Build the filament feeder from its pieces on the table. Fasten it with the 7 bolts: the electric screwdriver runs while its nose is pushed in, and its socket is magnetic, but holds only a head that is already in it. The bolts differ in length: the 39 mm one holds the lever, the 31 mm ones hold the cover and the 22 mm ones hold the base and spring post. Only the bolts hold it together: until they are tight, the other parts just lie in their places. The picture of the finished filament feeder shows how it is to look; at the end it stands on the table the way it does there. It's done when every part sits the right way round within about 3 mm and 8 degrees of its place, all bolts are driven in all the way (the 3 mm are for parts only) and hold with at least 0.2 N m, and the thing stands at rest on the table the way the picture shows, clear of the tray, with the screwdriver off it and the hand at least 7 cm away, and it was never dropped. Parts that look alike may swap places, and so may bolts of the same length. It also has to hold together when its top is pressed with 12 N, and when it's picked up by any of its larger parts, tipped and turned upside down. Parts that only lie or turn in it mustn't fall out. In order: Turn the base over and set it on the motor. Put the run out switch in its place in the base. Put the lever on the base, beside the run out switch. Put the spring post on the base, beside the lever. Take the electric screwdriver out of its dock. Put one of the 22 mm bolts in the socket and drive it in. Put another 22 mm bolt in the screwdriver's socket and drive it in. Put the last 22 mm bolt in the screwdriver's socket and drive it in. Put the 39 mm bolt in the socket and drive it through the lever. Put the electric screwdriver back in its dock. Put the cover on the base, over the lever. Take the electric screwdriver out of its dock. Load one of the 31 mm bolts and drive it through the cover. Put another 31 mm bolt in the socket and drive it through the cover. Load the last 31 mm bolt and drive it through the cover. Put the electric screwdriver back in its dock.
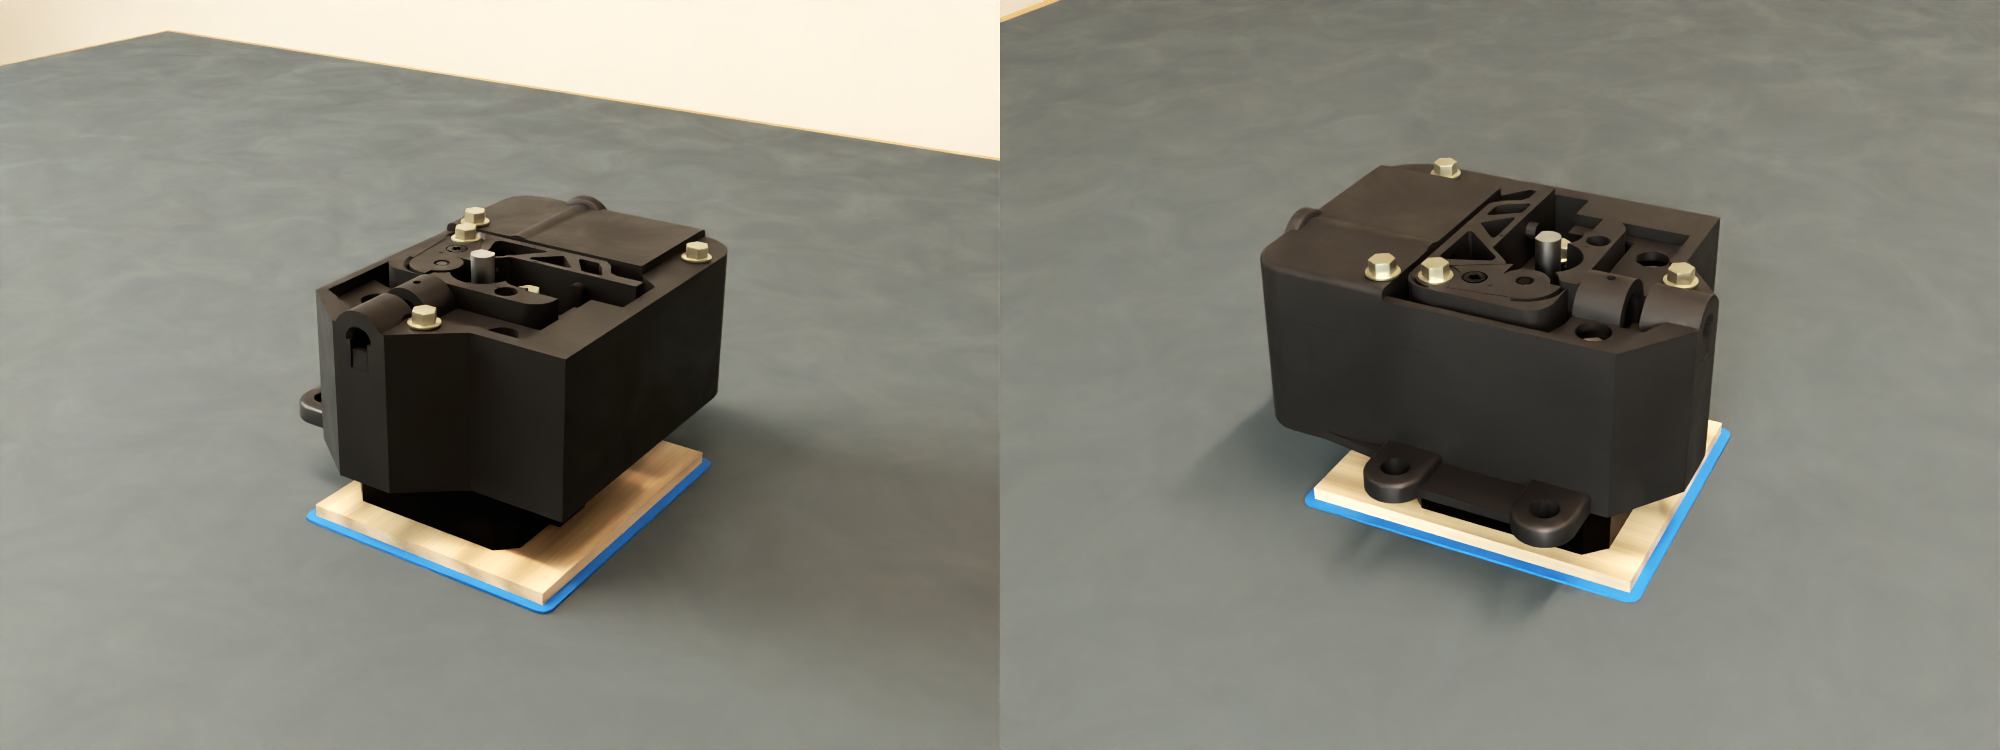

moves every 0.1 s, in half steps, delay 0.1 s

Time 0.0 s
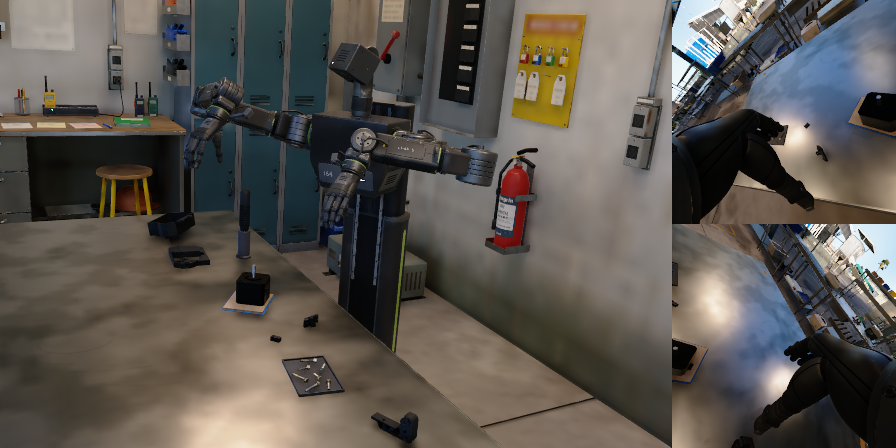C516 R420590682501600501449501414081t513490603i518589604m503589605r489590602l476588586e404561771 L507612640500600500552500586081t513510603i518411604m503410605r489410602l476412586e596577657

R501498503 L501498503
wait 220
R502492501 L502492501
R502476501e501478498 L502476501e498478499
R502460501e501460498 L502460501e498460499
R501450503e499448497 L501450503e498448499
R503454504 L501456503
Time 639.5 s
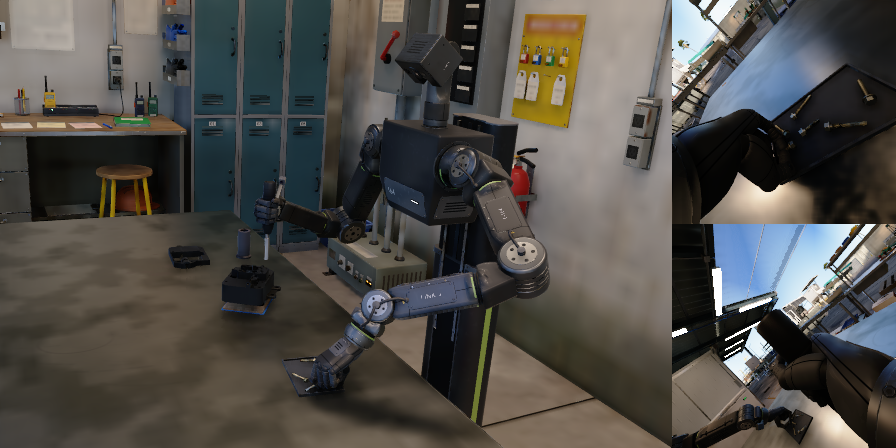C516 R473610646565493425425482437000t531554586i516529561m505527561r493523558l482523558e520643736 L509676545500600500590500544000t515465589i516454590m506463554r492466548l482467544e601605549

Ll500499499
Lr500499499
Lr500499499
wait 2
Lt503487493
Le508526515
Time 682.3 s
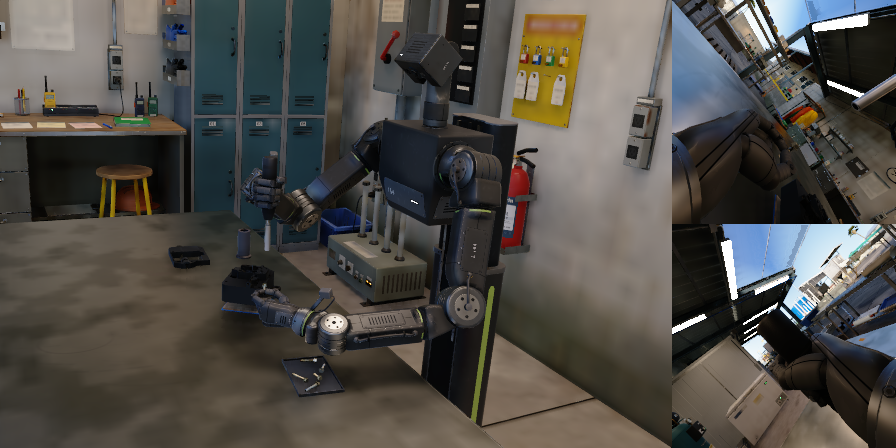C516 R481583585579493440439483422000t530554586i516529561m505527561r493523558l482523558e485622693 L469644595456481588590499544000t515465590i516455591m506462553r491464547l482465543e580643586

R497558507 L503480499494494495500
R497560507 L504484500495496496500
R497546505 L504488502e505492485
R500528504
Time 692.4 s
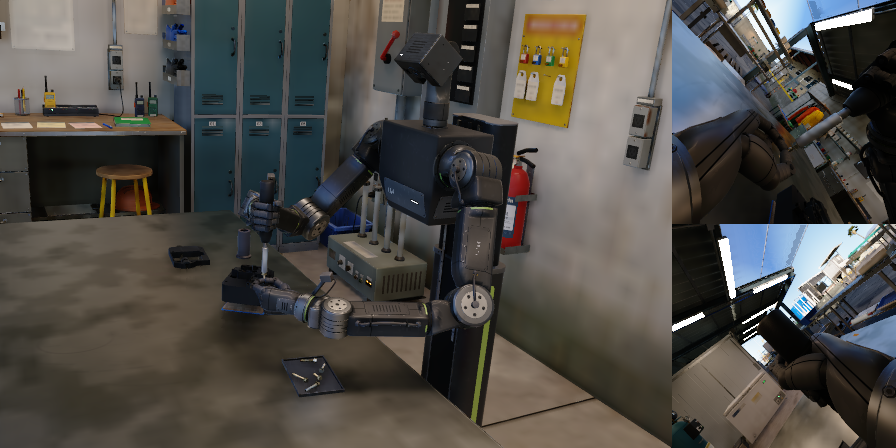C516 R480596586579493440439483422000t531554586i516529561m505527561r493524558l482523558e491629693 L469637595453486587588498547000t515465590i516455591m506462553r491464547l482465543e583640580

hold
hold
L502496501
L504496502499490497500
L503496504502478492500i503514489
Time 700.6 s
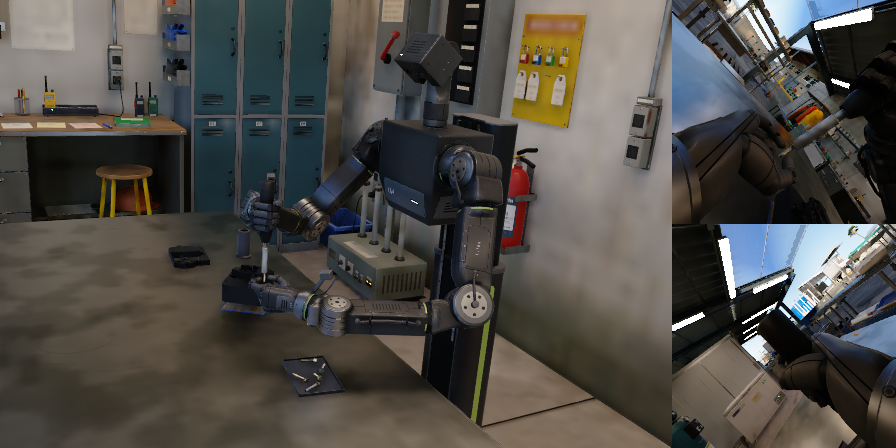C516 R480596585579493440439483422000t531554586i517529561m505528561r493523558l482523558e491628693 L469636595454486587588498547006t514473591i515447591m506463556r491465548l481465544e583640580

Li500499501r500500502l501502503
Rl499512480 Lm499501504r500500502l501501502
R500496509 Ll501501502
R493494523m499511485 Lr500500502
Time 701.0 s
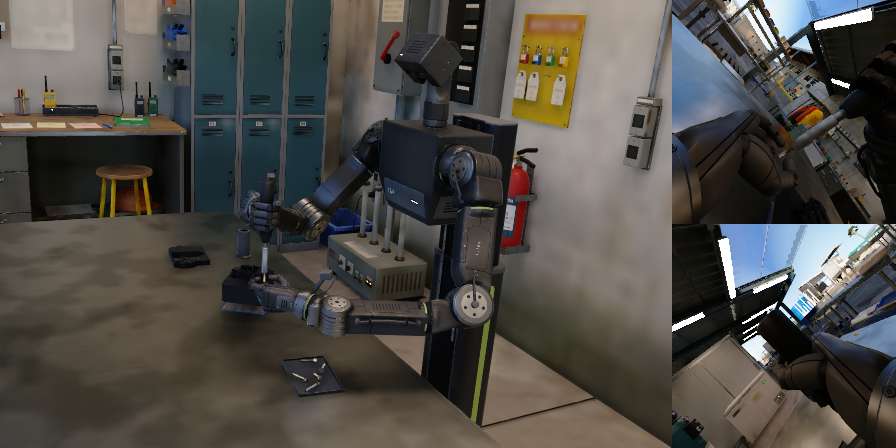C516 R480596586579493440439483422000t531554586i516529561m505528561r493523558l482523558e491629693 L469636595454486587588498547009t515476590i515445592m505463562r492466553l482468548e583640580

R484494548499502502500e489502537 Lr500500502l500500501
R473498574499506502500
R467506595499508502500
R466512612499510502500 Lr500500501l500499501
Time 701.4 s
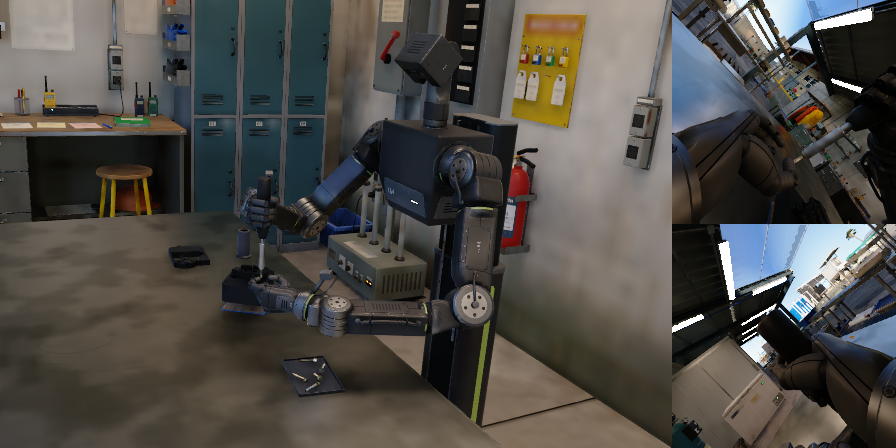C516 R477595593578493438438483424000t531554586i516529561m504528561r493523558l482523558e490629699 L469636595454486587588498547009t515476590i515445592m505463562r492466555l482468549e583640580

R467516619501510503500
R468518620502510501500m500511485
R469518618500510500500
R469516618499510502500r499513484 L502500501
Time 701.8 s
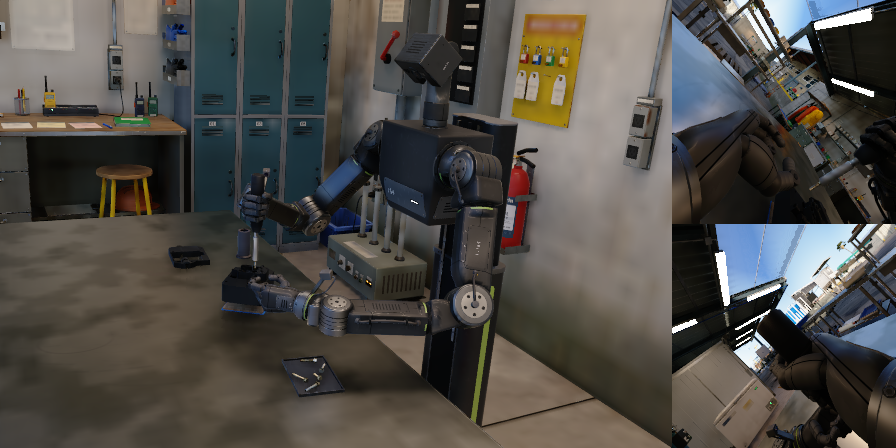C516 R471598613574493433433483428000t531554586i516529561m504528561r493523558l482523558e492633715 L469636595454486588588498547009t515476590i515445592m505463562r492466556l482467550e583640580

R468516620499510502500e530504590
R468516622499510502500
R467518619499510502500
R470520617499510502500
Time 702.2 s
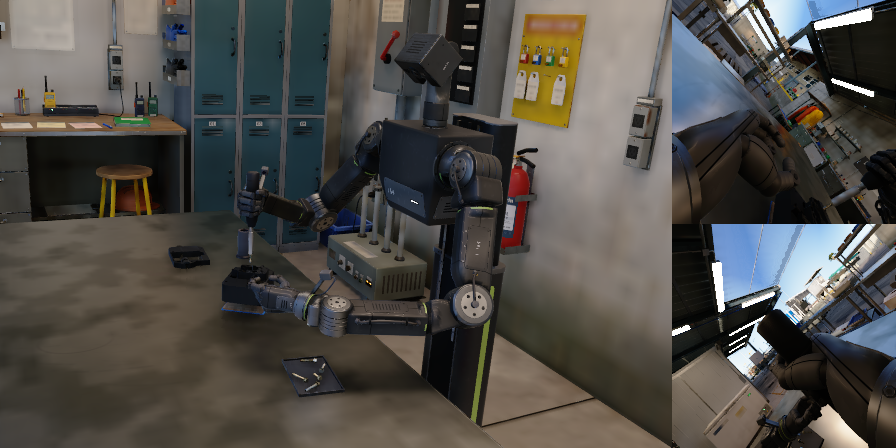C516 R465602632569493428428483433000t531554586i516529561m504528561r493524558l482523558e497634731 L469636595454486588588498547009t515476590i515445592m505463562r492466556l482467550e583640580

R475524601499508502500
R484536570
R492544539500502500500
R499542515
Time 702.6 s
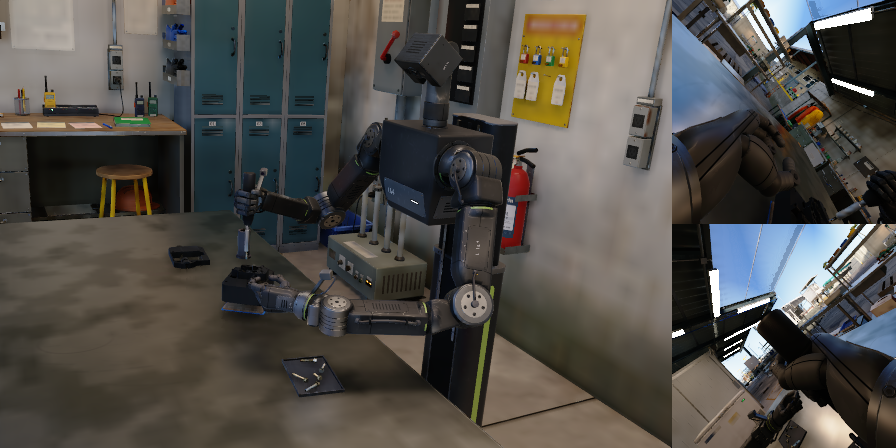C516 R460607648565493424425482437000t531554586i516529561m504528561r493524558l482523558e504634742 L469636595454486588588498547009t515476590i515445592m505463562r492466556l482467550e583640580

R502530505502500501500
R504516502
R502508501
hold
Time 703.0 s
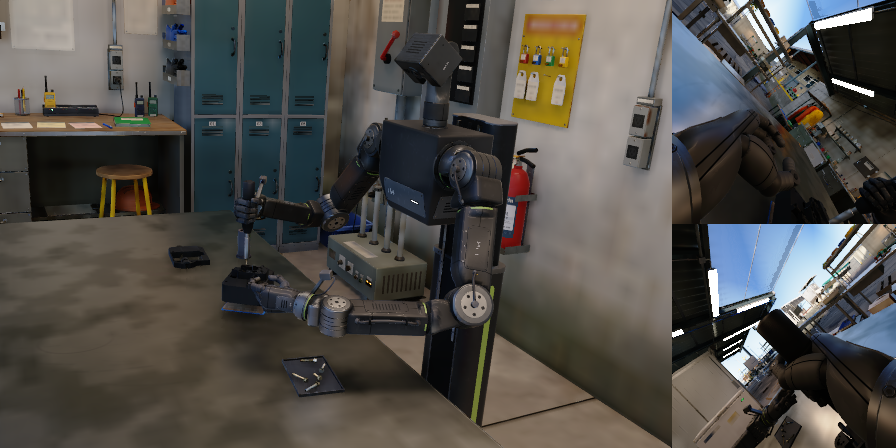C516 R460612649565493424424483437000t531554586i516529561m504528561r493524558l482523558e507636741 L469636595454486587588498547009t515476590i515445592m505463562r492466556l482467550e583640580

Rm500511485
hold
hold
hold
hold
Rl499511480
hold
hold
Rr498513484
hold
hold
hold
hold
hold
hold
hold
hold
hold
hold
hold
Rm500510484
hold
hold
hold
hold
hold
hold
hold
hold
Rm500511485
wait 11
Rl498511479
hold
hold
hold
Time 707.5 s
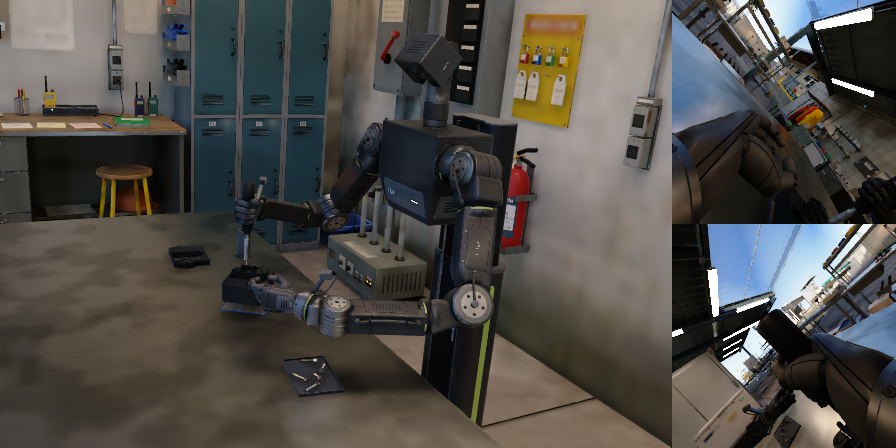C516 R460612649565493424425483437000t531554586i516529561m505527561r493523558l482523558e507636741 L469636595454486587588498547009t515476590i515445592m505463562r492466556l482467550e583640580

hold
Rl499512480
hold
hold
hold
Rr499513483
hold
hold
Rm500511486
hold
hold
hold
hold
Rr498513484
hold
hold
hold
hold
hold
Rl499512480
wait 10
Rm499511485
hold
hold
hold
hold
hold
R504500502
R504502502m500511485
R504504502
R504504502
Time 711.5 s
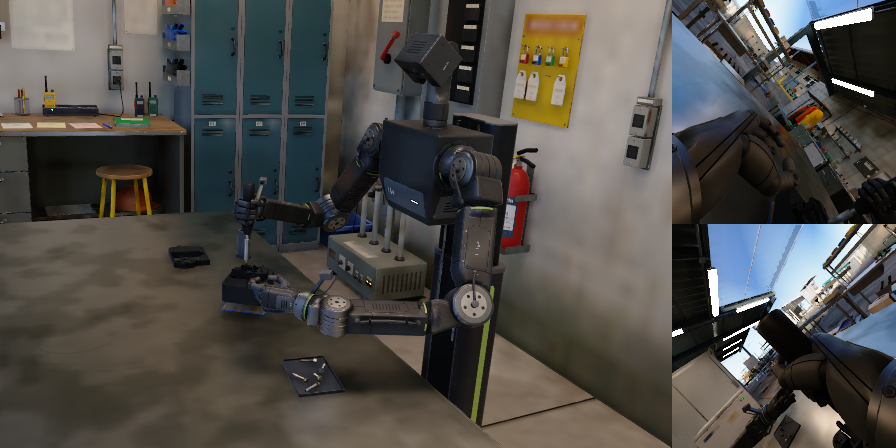C516 R460613649565493424425482437000t531554586i516529561m504527561r493523558l483523558e507636741 L469636595454486587588498547009t515476590i515445592m505463562r492466556l482467550e583640580

R502504501
hold
R503502499
R503502499
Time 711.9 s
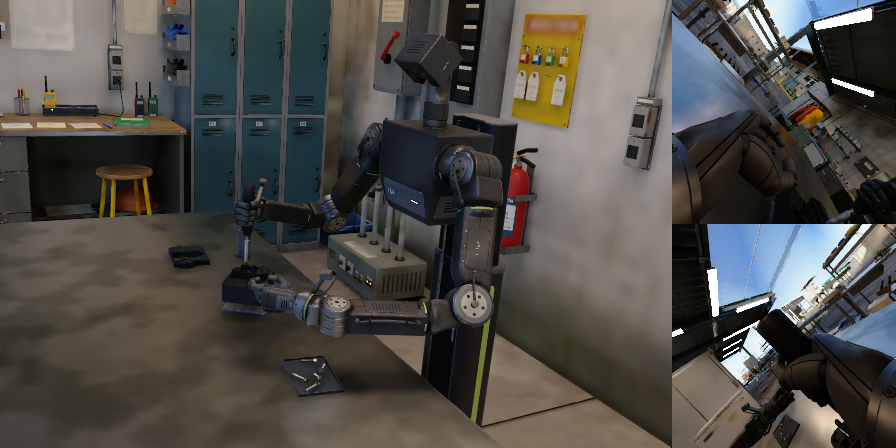C516 R460614649565493424425483437000t531554586i516529561m504527561r493523558l483523558e508637741 L469636595454486587588498547009t515476590i515445592m505463562r492466556l482467550e583640580

R503504499
R502498501
hold
Rm500511485
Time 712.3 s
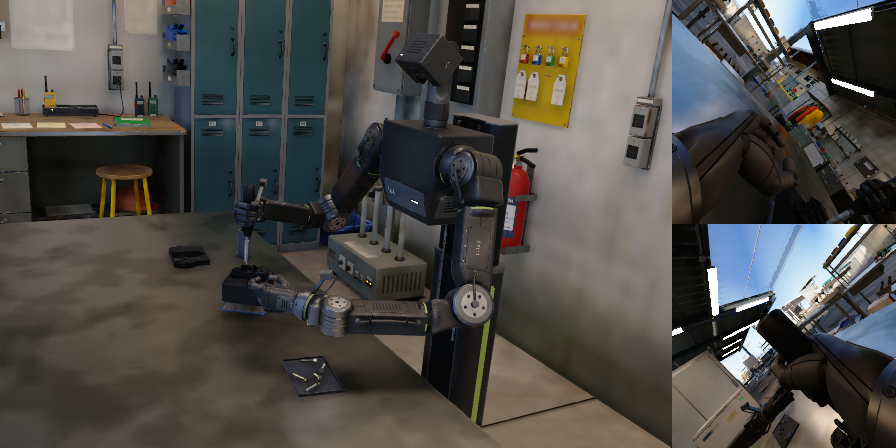C516 R460614649565494424425482437000t531554586i516529561m504527561r493523558l483523558e507636741 L469636595454486587588498547009t515476590i515445592m505463562r492466556l482467550e583640580

hold
hold
hold
Rl498511481
hold
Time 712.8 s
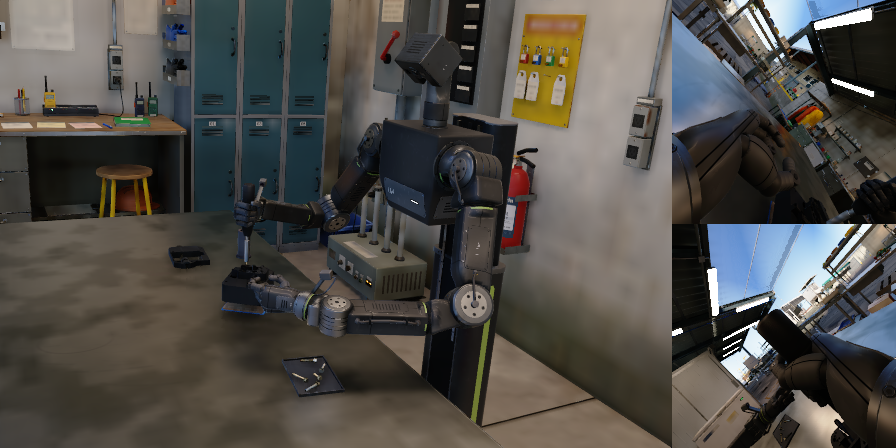C516 R460614649565493424425483437000t531554586i516529561m505527561r493523558l483523558e508637741 L469636595454486587588498547009t515476590i515445592m505463562r492466556l482467550e583640580

Rr499513484
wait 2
R503494499
R503492499
hold
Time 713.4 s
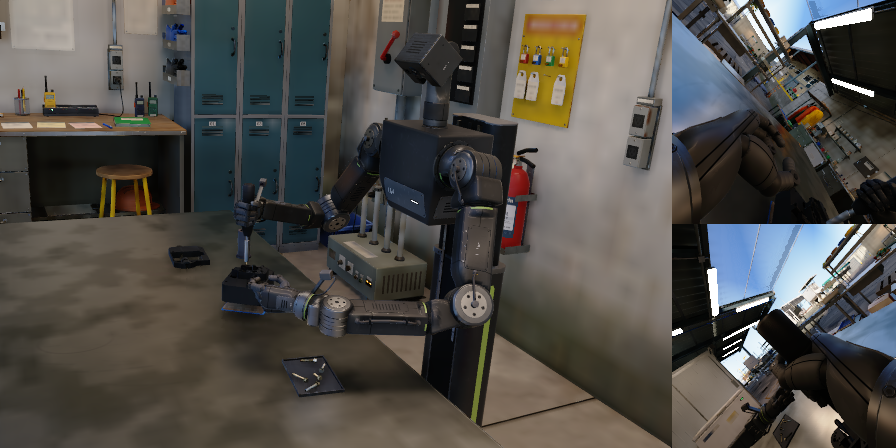C516 R460614649565493424425483437000t531554586i516529561m505527561r493524558l482523558e507636741 L469636595454486587588498547009t515476590i515445592m505463562r492466556l482467550e583640580

R504494500l499512480
Rr498513484
hold
hold
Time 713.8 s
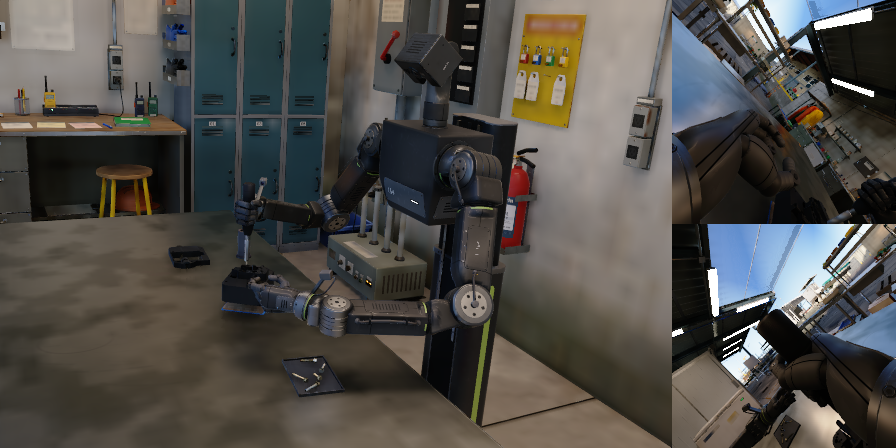C516 R460613649565493424425483437000t531554586i516529561m505527561r493523558l482523558e507636741 L469636595454486587588498547009t515476590i515445592m505463562r492466556l482467550e583640580

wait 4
R502500501
hold
R502502501
R502504501
hold
R503502499
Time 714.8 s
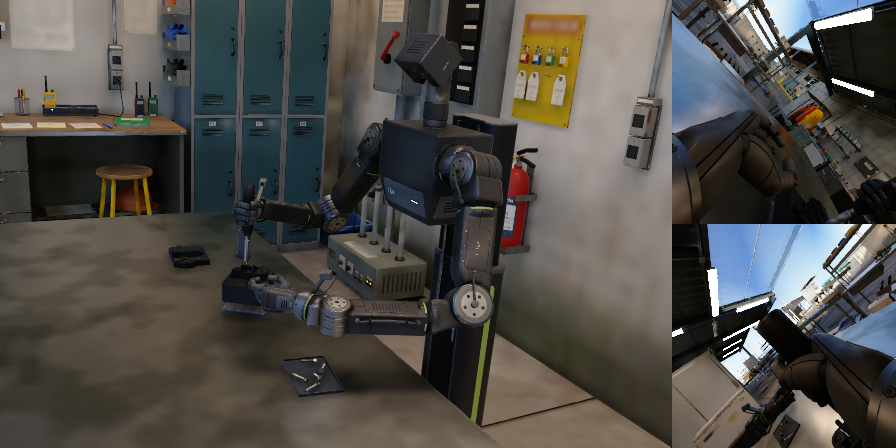C516 R460613649565493424425483437000t531554586i516529561m505527561r493523558l482523558e508637741 L469636595454486587588498547009t515476590i515445592m505463562r492466556l482467550e583640580

R503502499
R503504499
R500506500
R500506500
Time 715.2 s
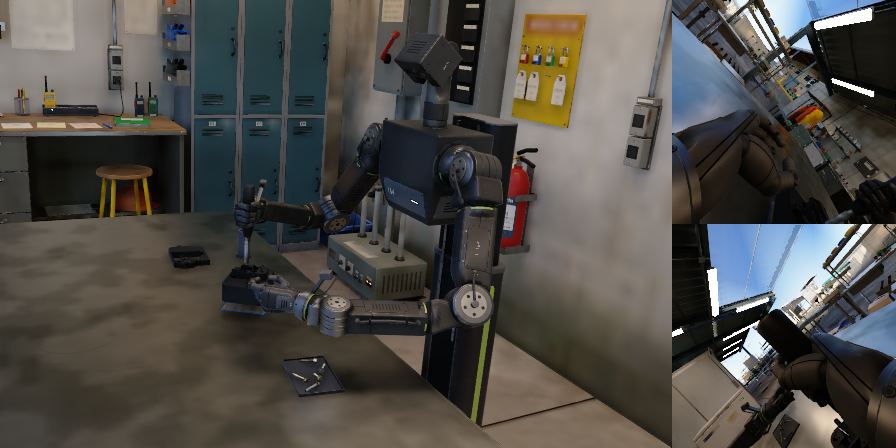C516 R460615649565493424425483437000t531554586i516529561m505527561r493523558l482523558e508637741 L469636595454486587588498547009t515476590i515445592m505463562r492466556l482467550e583640580

R502506501
R502508501
R502506501
hold
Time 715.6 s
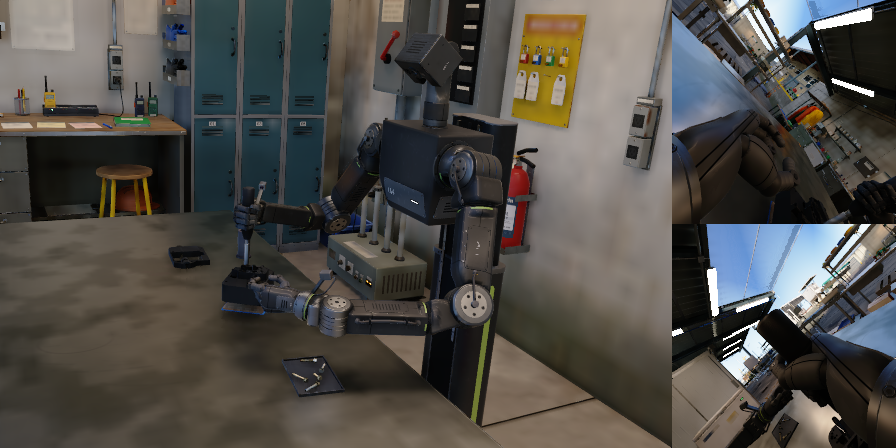C516 R460616649565493424424483437000t531554586i516529561m505527561r493523558l482523558e508637740 L469636595454486587588498547009t515476590i515445592m505463562r492466556l482467550e583640580

R503500499501500503500
hold
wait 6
R502500501
R502504501
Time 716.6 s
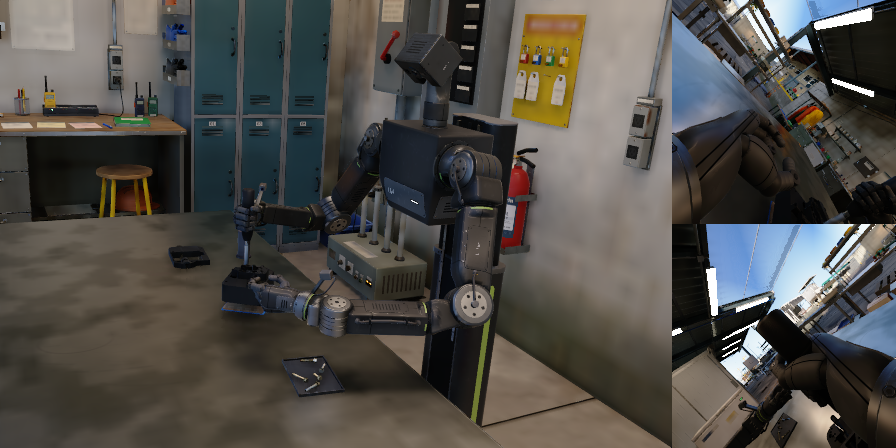C516 R460617648565493424424483437000t531554586i516529561m505527561r493523558l482523558e508637740 L469636595454486587588498547009t515476590i515445592m505463562r492466556l482467550e583640580

R502508501
R502510501r499513485
R502512501
R502512501
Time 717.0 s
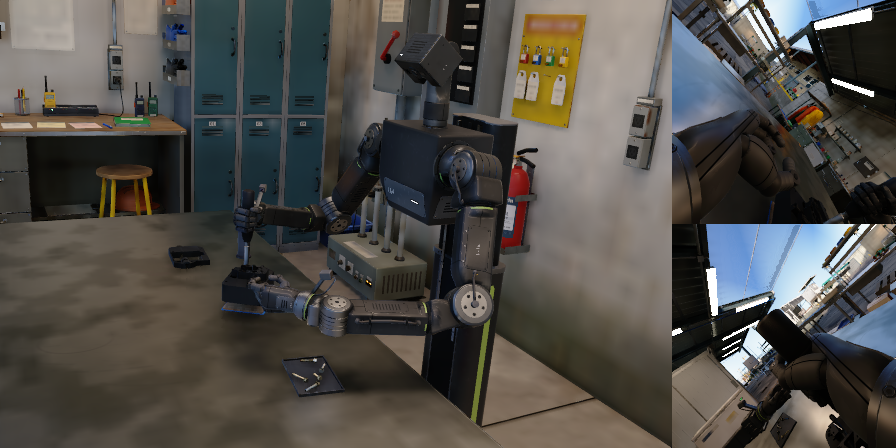C516 R460618649565493424424483437000t531554586i516529561m505527561r493523558l482523558e509638740 L469636595454486587588498547009t515476590i515445592m505463562r492466556l482467550e583640580

hold
hold
R499506502r498513484
R499506502
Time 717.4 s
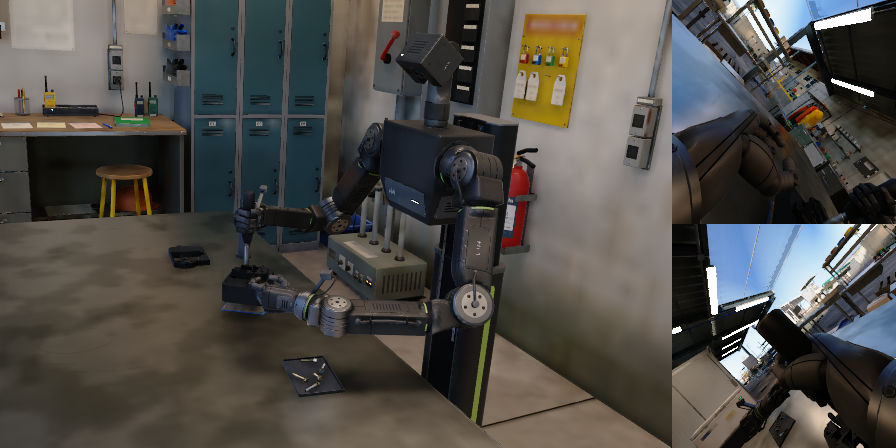C516 R460619648565494424425482437000t531554586i516529561m505527561r493524559l483523558e509638740 L469636595454486587588498547009t515476590i515445592m505463562r492466556l482467550e583640580

R499508502
hold
hold
hold
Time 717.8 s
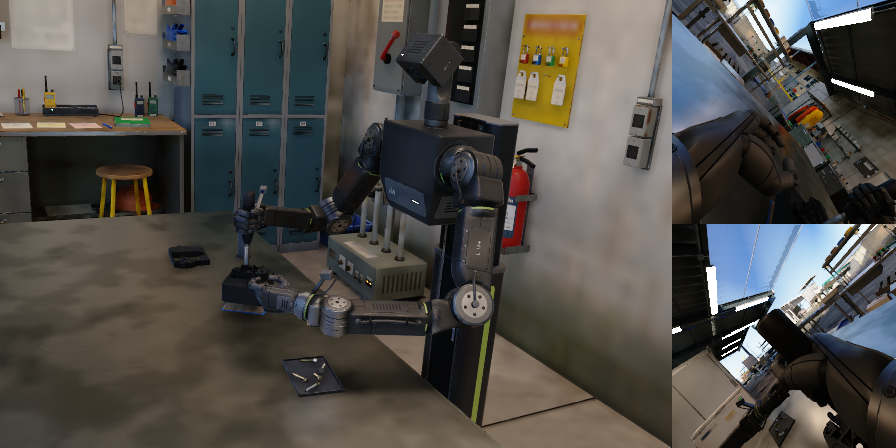C516 R460619648565494424425482437000t531554586i516529561m505527561r493524559l483523558e509638740 L469636595454486587588498547009t515476590i515445592m505463562r492466556l482467550e583640580

R499508502
hold
hold
hold
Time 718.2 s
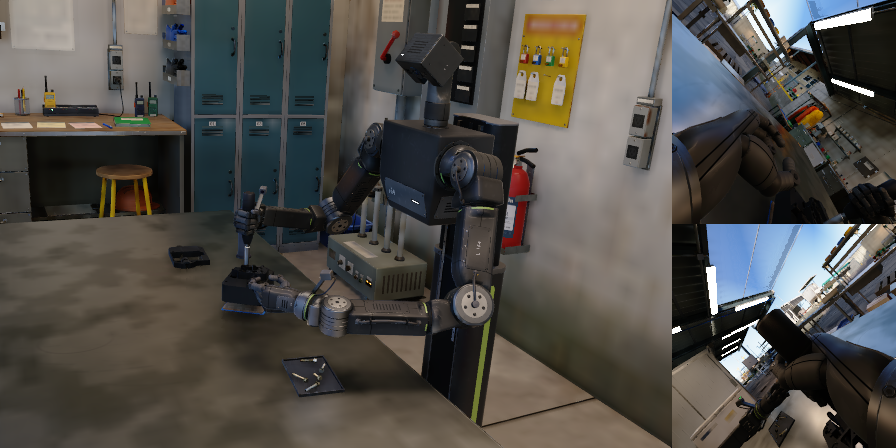C516 R460619648565494424425482437000t531554586i516529561m505527561r493524559l483523558e509638739 L469636595454486587588498547009t515476590i515445592m505463562r492466556l482467550e583640580

hold
R499508502
hold
hold
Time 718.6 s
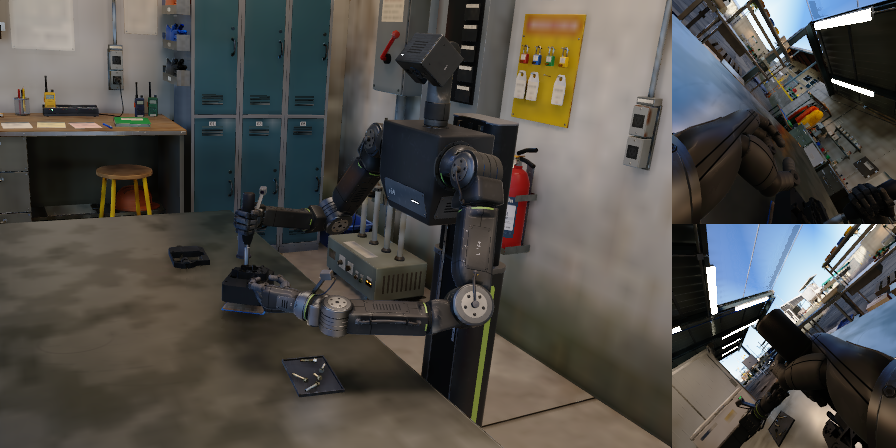C516 R460619648565494424425482437000t531554586i516529561m505527561r493524559l483523558e509638739 L469636595454486587588498547009t515476590i515445592m505463562r492466556l482467550e583640580

hold
hold
hold
R499508502
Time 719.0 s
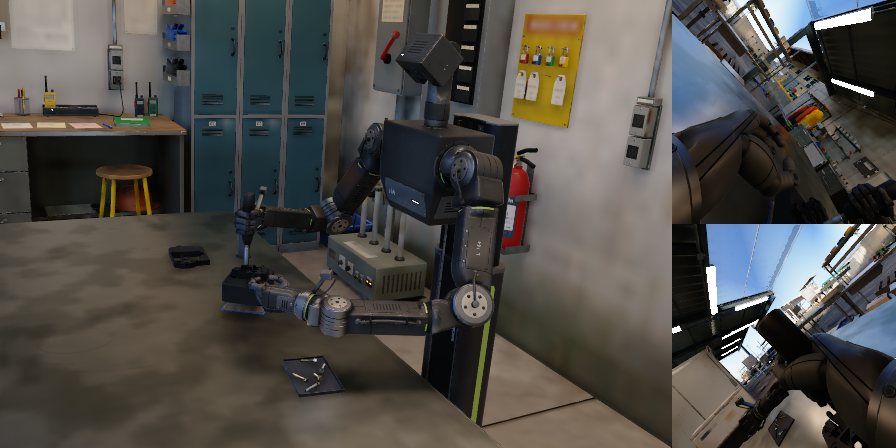C516 R460620648565494424425482437000t531554586i516529561m505527561r493524559l483523558e509638739 L469636595454486587588498547009t515476590i515445592m505463562r492466556l482467550e583640580

hold
hold
hold
hold
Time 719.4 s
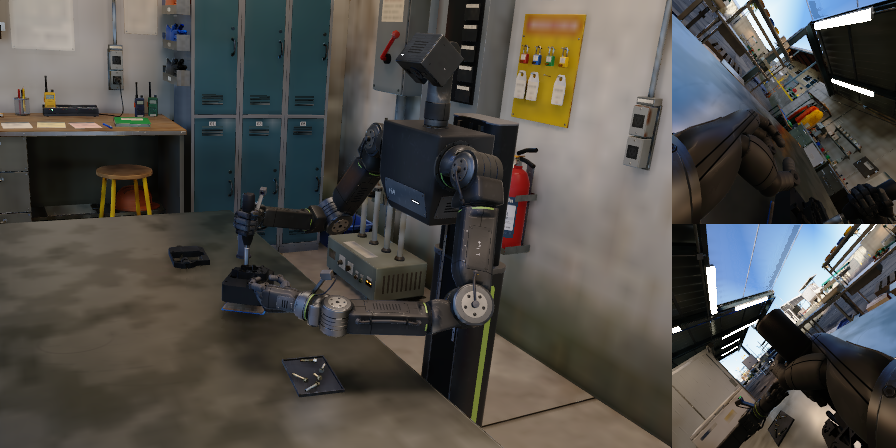C516 R460620648565494424425482437000t531554586i516529561m505527561r493524559l483523558e509638739 L469636595454486587588498547009t515476590i515445592m505463562r492466556l482467550e583640580

Rl498511481
R499506502
R499508502i501509481
Rr498513483
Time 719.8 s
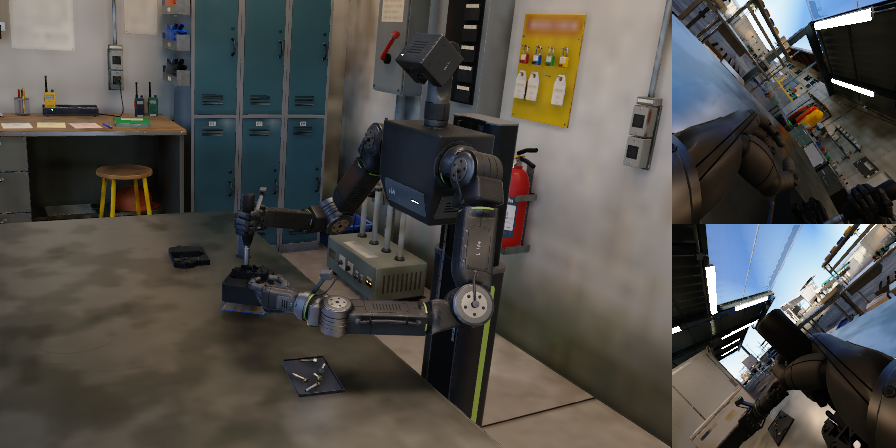C516 R460620648565494424424483437000t531554586i516529561m505527561r493524559l482523558e509638739 L469636595454486587588498547009t515476590i515445592m505463562r492466556l482467550e583640580

hold
hold
hold
R499508502l499512480
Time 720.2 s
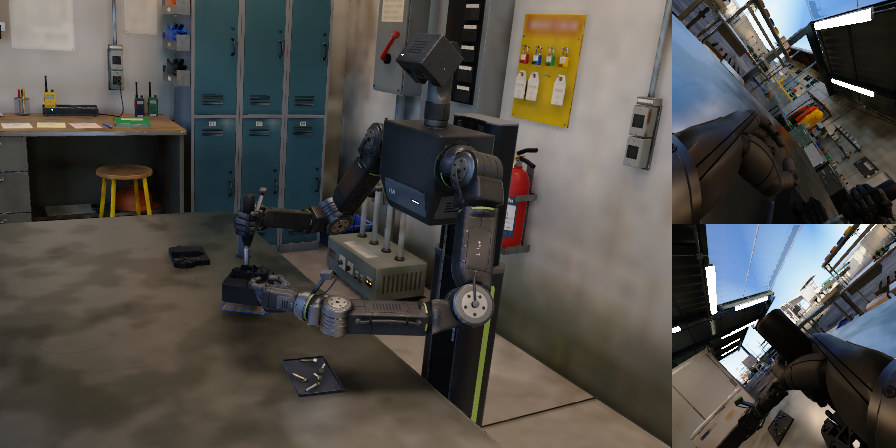C516 R460620648565494424424483437000t531554586i516529561m505527561r493524558l482523558e509638739 L469636595454486587588498547009t515476590i515445592m505463562r492466556l482467550e583640580

hold
hold
hold
hold
Rm500511486
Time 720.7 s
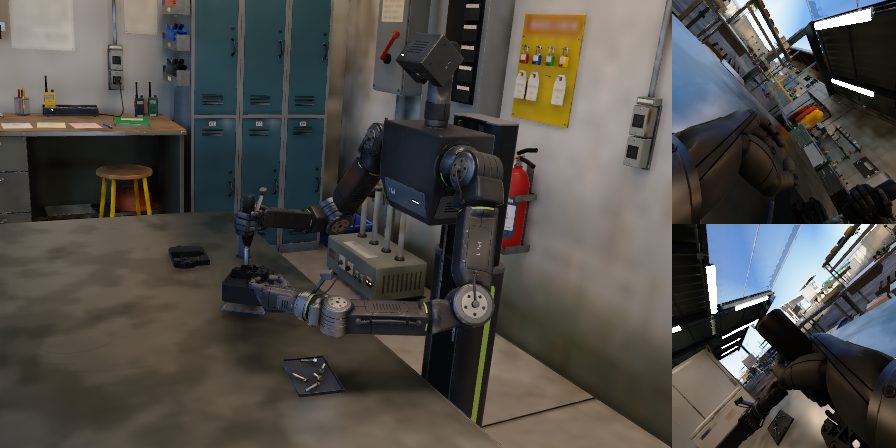C516 R460620648565495424425482437000t531554586i516529561m505527561r493523558l483523558e509638739 L469636595454486587588498547009t515476590i515445592m505463562r492466556l482467550e583640580

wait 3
Re541542424
hold
Rr498513484
R499504502
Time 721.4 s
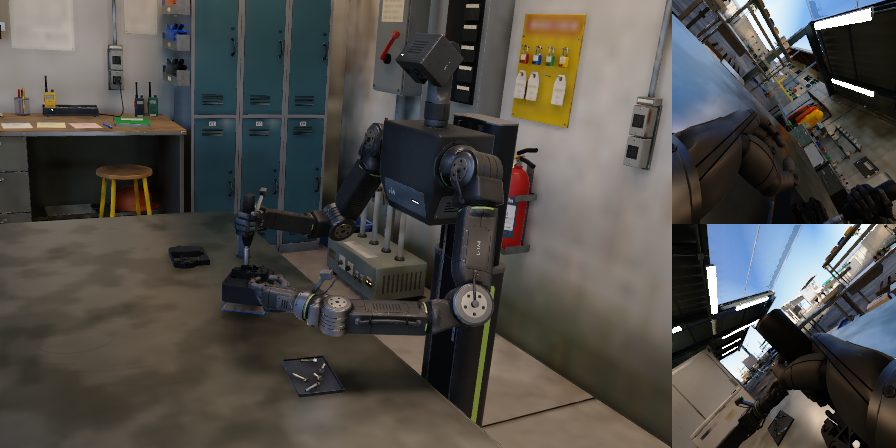C516 R460620648565494424425482437000t531554586i516529561m505528561r493523558l483523558e513642732 L469636595454486587588498547009t515476590i515445592m505463562r492466556l482467550e583640580

R498496504
R500484504
R499470502l498511480
R499458502
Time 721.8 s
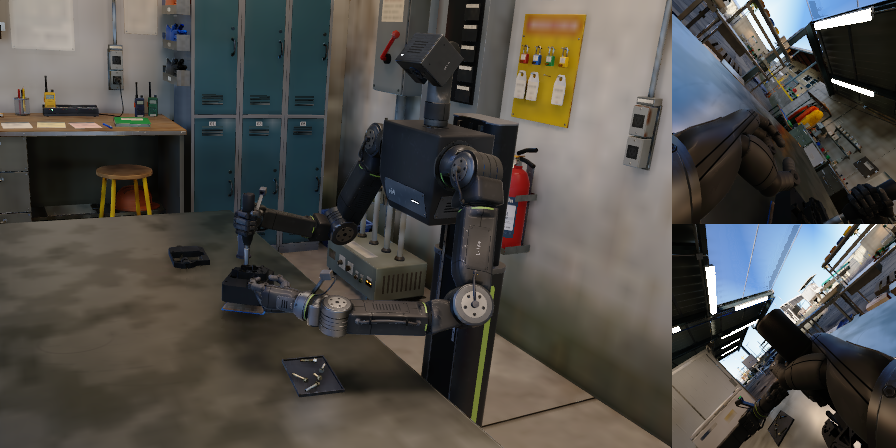C516 R460620648565494424424483437000t531554586i516529561m505528561r493523558l483523558e514643730 L469636595454486587588498547009t515476590i515445592m505463562r492466556l482467550e583640580

R499446502
R504448502m499511485
R504464502
hold
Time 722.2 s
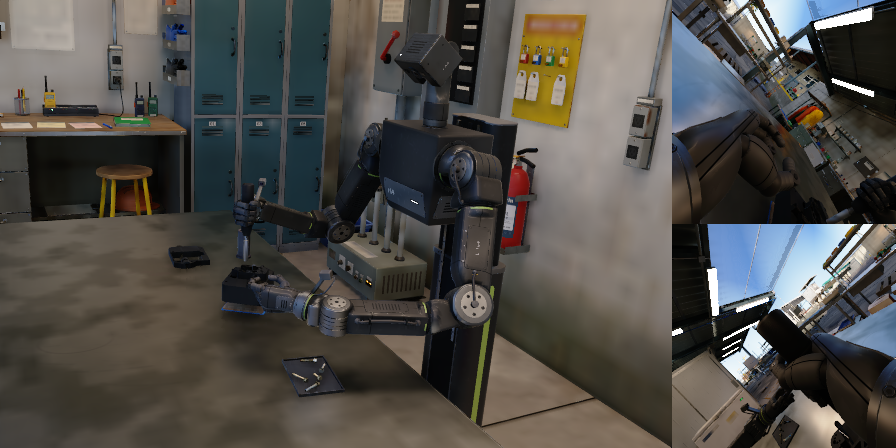C516 R459612649565494424425482437000t531554586i516529561m505528561r492523558l482523558e512642731 L469636595454486587588498547009t515476590i515445592m505463562r492466556l482467550e583640580

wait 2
R503498499
Rm500511485
hold
Rr499513484l499512480
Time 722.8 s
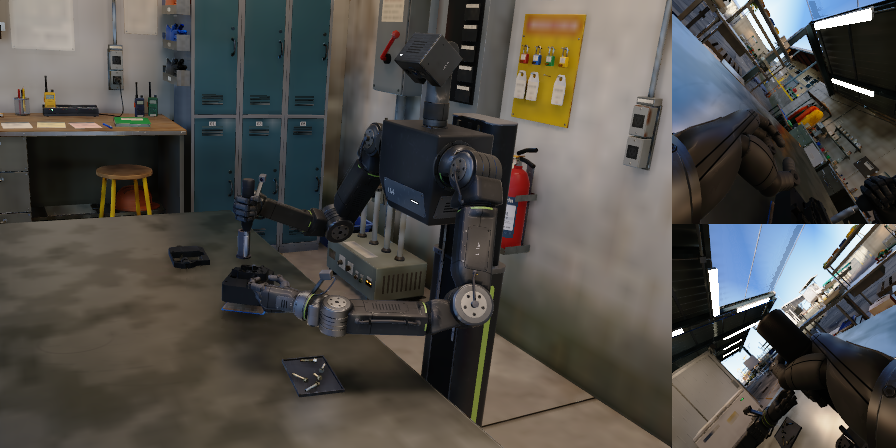C516 R460610648565494424425482437000t531554586i516529561m504527561r492523558l482523558e511642731 L469636595454486587588498547009t515476590i515445592m505463562r492466556l482467550e583640580

hold
hold
hold
hold
hold
Rm500511485
hold
hold
hold
hold
hold
hold
hold
hold
hold
Rr498513484
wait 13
Rr499513484
hold
hold
hold
hold
hold
hold
hold
hold
hold
Rr498513484
hold
hold
hold
hold
hold
hold
hold
Ri502508481
hold
hold
hold
hold
Rl499511480
Rm501511485
hold
hold
Rm500511485
hold
hold
Ri501509481
hold
Rm499511485
hold
hold
hold
Rr499513484
hold
hold
hold
hold
hold
hold
hold
Rm500511485
hold
hold
hold
hold
hold
hold
hold
hold
hold
Rr498513484
hold
hold
hold
hold
hold
Lt500499500i500502499
L507500495495500497500
L513504486486500493500t500494498i501506497m500500499r500500499l500500499
L522508477474502490500t501489495i502511495m500500497r500500497l500500498
L529514467467502486500t502484492i503514492
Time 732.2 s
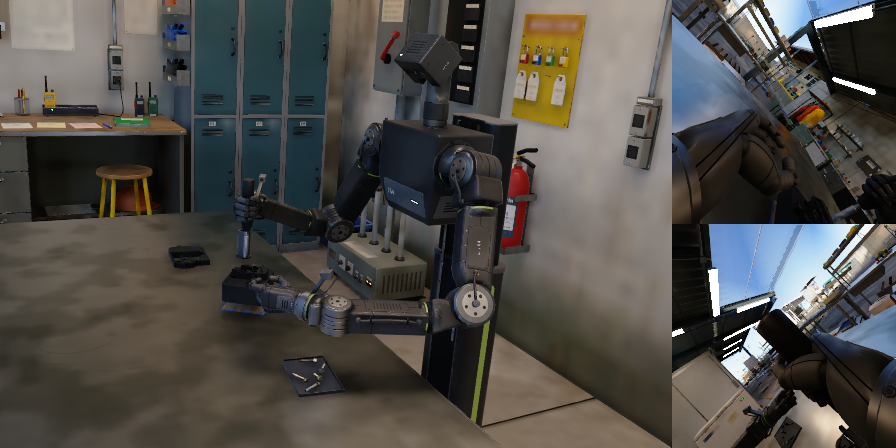C516 R460610648565494424425482437000t531554586i516529561m505527561r493523558l482523558e511642731 L469637594453489588588498547006t515474590i515448591m505463562r492466556l482467550e584639578

L531516464461504483500t501487494i502511494m501500497l501500498
L532518462458504482500t501491497i501507498m501500497r500500498l501500498
L530520461456504481500t501492497r500500498
L531522459456504481500t499506503i499494504m500500504r500500502l500500501
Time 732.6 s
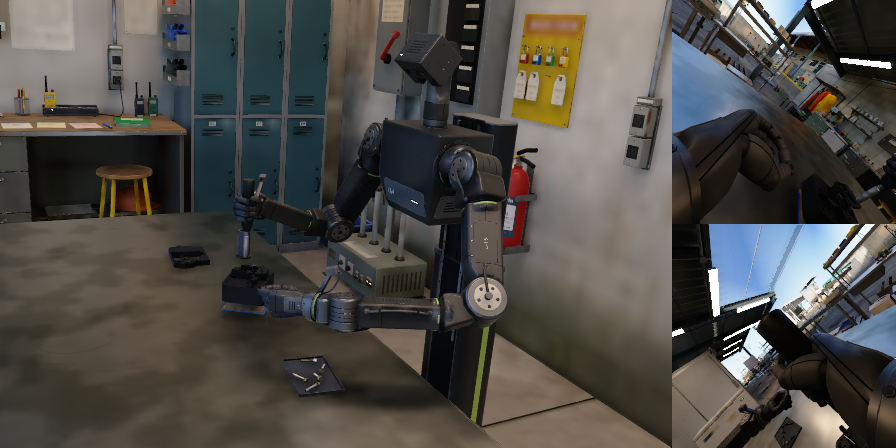C516 R460610648565494424425482437000t531554586i516529561m505527561r493523558l482523558e511642731 L474640589455512588589500546000t516465587i517456588m506463558r492466553l483467547e589632568

L533520460456504481500r500500502l500500503
L536522462456504481500i498494503
Rr498513485 L535520464456504481500r500500502e515426447
L535520464456502481500
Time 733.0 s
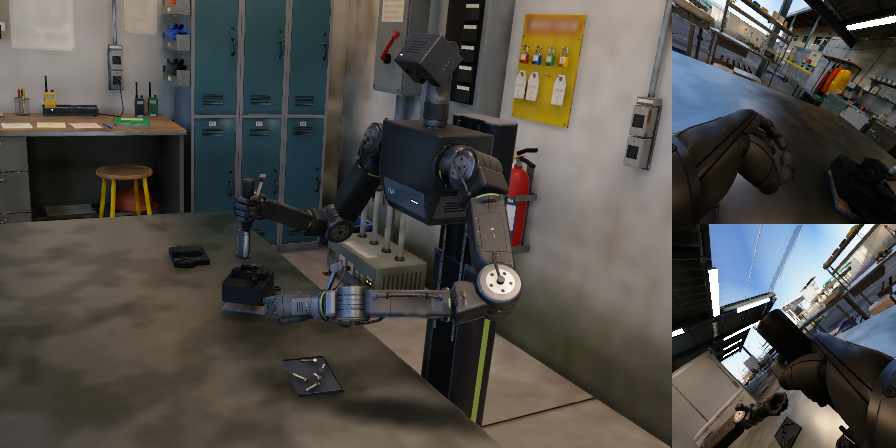C516 R460610648565494424425482437000t531554586i516529561m505527561r493523558l482523558e511642731 L478644583459536584590501544000t515469590i516451591m506464561r492466554l482467549e592621558

Rl498511480 L533520465456502481500
Rt497509495 L533520465456504481500
L532520467456504481500
Rr499513484 L533520465454504480500
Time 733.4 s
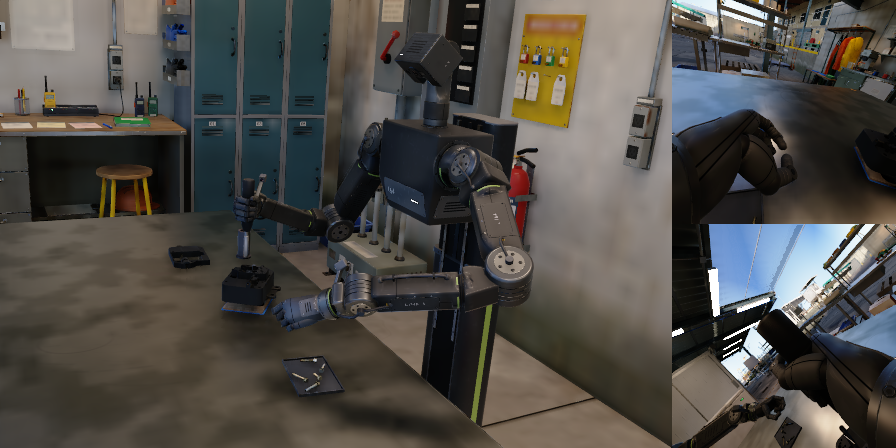C516 R460610648565494424425482437000t531554586i516529561m505527561r492524559l482523558e511641731 L485650576466563570591502542002t515471590i516450592m506463562r492467555l482467550e595610551

Rl499511480 L534520467454504480500
L532518467456502481500
L531520468456502481500
L532522467456504481500
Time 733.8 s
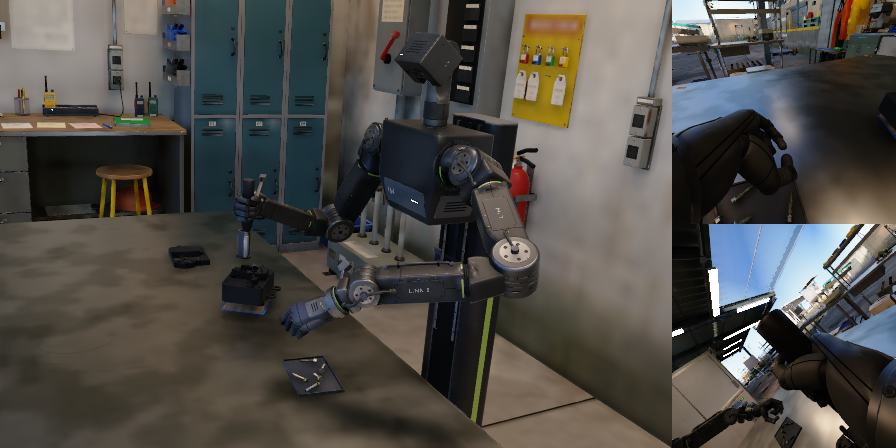C516 R460610648565494424425482437000t530554587i516529561m505528561r493524559l482523558e511641731 L490654570475580555592502539002t515471590i516450592m506463562r492467555l482467550e596605548

L532524467456504481500
L532524467456504481500
L532524467456502481500
Rt498509494 L531526468456502481500
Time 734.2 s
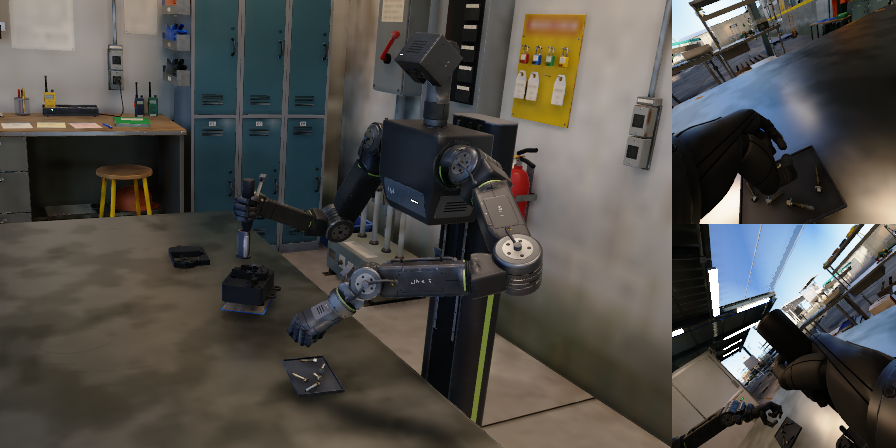C516 R460610648565494424425482437000t530554587i516529561m505528561r493524559l482523558e511641731 L496659563486594530593502537002t515471590i516450592m506463562r492467555l482467550e597603548

Rl499512479 L529532472458502482500
L526540475463504484500
Rt497509493l500512479 L519548480473502487500
Rl499512479 L512552490
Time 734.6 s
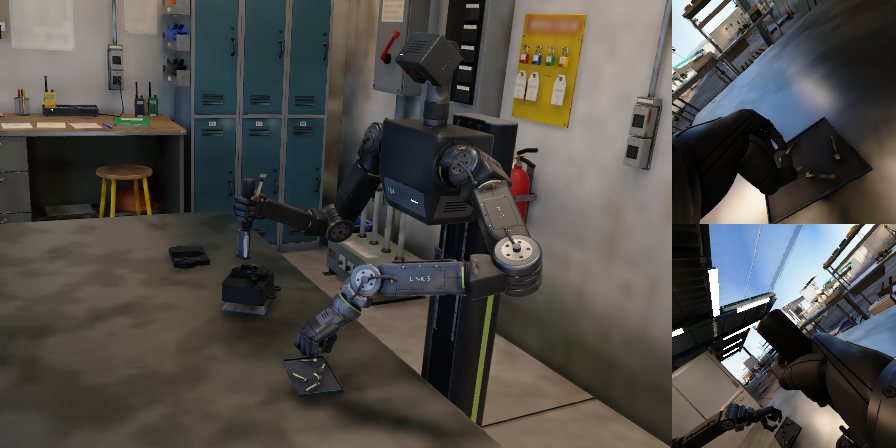C516 R460610648565494424425482437000t531554586i516529561m505527561r493524558l482523558e511641731 L501665557497600507594501535002t515471590i516450592m506463562r492467555l482467550e597604548

L505540498
Rt498509495
hold
L502500501
